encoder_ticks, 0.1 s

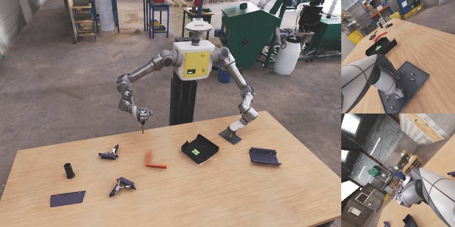R joints -6 63 17 103 133 -33 27, 584 -471 1079, 35 94 1, 94 -35 0, 0, tips 22 61 117, 21 38 77, 6 37 76, -10 33 71. L joints 34 32 -35 93 75 -77 -42, 593 122 775, -9 -1 -100, -7 100 -1, 0, tips 18 -38 122, 19 -63 124, 7 -47 80, -11 -44 71. Torso joints 731. Base. Camera 1674 -729 1892, -77 26 -58, 29 95 4
1974,2764,2239,3223,3556,1672,2355,0,22,61,117,21,38,77,6,37,76,-10,33,71,2437,2408,1650,3108,2899,1172,1565,0,18,-38,122,19,-63,124,7,-47,80,-11,-44,71,731,0,0,2048

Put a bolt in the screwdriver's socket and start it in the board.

1973,2768,2238,3225,3554,1673,2356,0,24,71,111,22,49,59,6,48,60,-10,45,55,2436,2408,1650,3108,2897,1173,1564,1,17,-38,122,19,-63,124,7,-47,80,-11,-44,71,731,0,0,2048
